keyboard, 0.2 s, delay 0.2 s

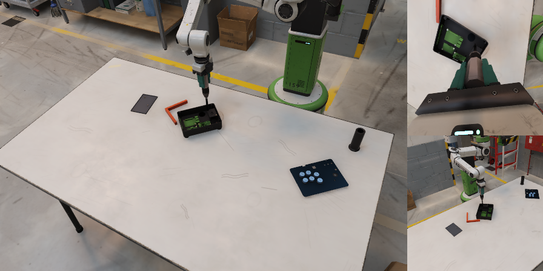R -79 913 1203, 0 100 0, 57 0 82, 33. Base. Camera 1897, -7 73 68, 100 9 0

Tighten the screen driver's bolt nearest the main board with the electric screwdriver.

> a1 r7 x33
